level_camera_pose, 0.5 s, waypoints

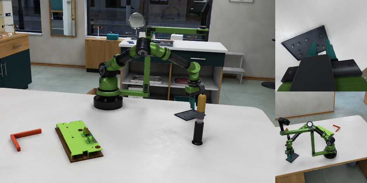R 343 565 1533, 15 99 7, 88 -16 45, 27. Camera 612, 1 31 95, 100 -4 0
R586641633515599507588484545027

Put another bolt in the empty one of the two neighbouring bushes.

R587643635515599507585483551027
